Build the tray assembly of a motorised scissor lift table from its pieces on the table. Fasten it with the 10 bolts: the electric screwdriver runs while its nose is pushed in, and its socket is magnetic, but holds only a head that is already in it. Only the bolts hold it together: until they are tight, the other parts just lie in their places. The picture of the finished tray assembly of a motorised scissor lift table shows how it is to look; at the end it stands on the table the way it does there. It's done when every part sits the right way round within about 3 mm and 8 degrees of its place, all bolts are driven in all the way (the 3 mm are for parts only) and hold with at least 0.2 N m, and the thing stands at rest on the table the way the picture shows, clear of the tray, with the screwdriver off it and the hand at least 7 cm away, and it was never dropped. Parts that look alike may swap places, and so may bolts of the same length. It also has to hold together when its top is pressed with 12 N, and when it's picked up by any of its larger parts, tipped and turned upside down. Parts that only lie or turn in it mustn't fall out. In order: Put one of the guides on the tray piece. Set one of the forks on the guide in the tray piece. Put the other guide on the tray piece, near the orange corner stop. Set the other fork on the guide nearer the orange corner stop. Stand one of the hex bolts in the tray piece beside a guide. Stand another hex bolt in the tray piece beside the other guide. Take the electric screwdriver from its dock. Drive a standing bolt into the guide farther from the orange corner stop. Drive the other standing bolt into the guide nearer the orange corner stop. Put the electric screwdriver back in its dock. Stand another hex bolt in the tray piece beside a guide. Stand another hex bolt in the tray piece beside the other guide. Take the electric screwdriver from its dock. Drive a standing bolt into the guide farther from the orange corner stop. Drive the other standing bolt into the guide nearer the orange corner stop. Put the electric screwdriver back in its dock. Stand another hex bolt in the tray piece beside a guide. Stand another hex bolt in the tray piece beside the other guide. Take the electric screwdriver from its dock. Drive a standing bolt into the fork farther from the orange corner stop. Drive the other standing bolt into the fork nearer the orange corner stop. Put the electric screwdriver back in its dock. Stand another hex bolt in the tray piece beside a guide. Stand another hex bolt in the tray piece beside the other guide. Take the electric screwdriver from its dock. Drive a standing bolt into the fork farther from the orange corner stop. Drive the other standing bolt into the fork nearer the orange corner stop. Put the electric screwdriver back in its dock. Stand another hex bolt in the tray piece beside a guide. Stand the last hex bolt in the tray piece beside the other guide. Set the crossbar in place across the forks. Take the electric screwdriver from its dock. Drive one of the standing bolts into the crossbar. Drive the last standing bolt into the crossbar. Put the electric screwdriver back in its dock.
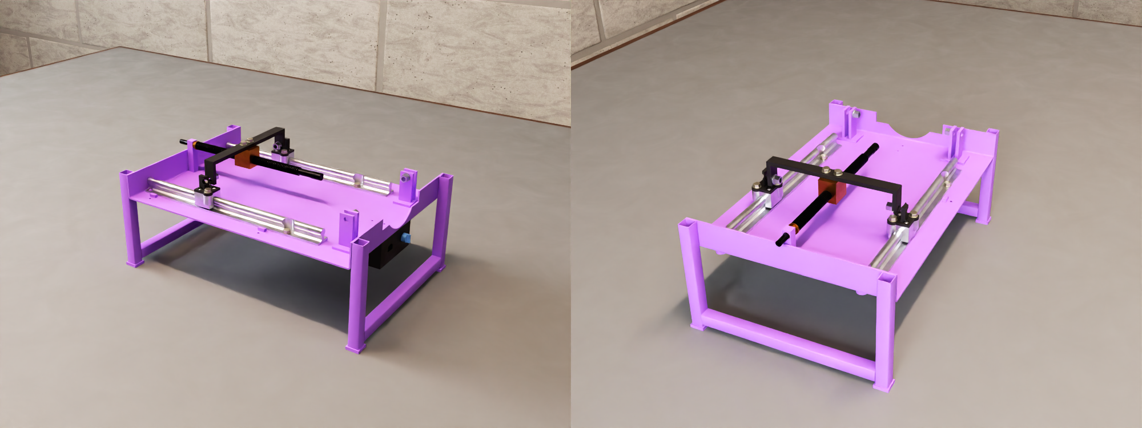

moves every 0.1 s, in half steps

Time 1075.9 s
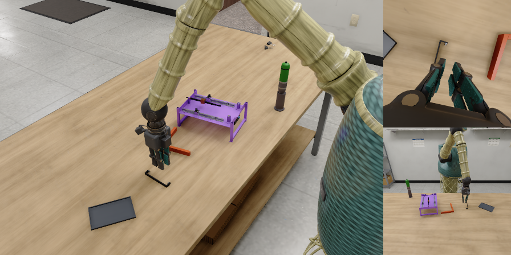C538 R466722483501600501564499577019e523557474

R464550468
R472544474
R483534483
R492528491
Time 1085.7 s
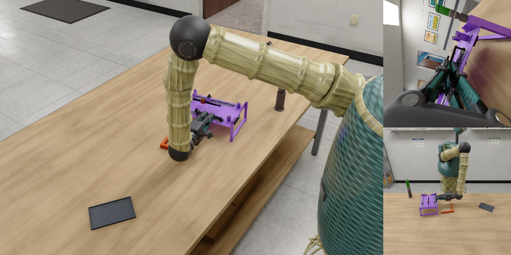C538 R512713542547500588500600500002e499596467

hold
R501500499
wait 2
R500500497
R500502497
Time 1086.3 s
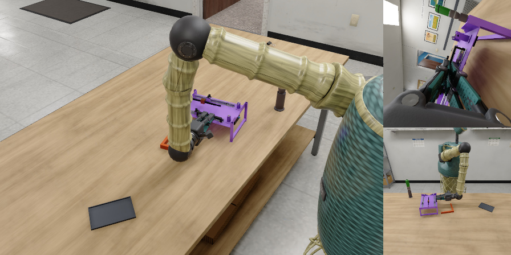C538 R512713541547500588500600500002e499596467

R499506496
R500508497
R500508497
R500506497
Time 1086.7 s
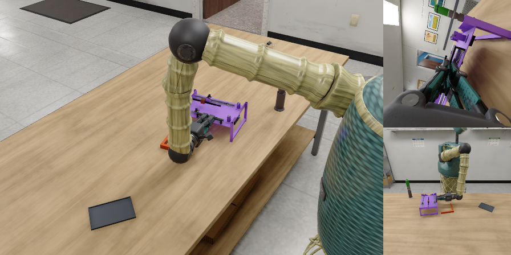C538 R512715541547500588500600500002e498598467

R501504499
R500498500
hold
hold
